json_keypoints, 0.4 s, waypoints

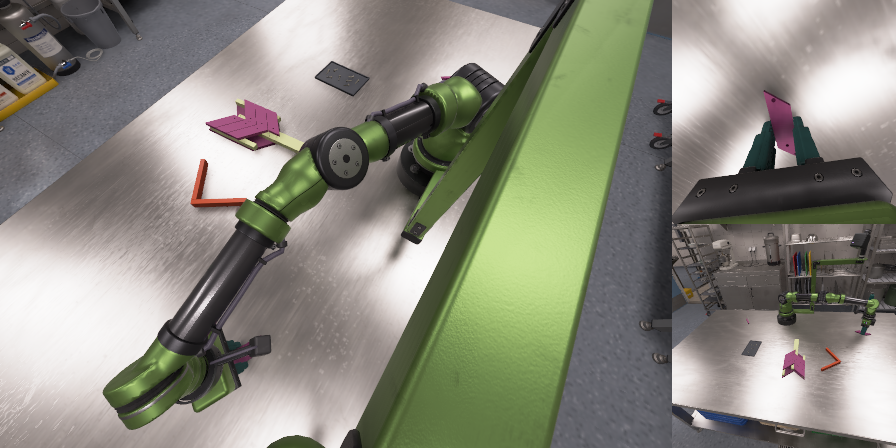R 144 591 775, 0 0 -100, -88 48 0, 27. Camera 11 450 1282, 21 -34 -92, -85 -52 0
{"arm": {"points": [144.3, 590.6, 895.1, 164.6, 579.2, 775.0, 123.3, 602.1, 775.2]}}

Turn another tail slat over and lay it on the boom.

{"arm": {"points": [155.6, 582.5, 922.2, 172.4, 573.0, 802.2, 137.7, 592.0, 802.3]}}
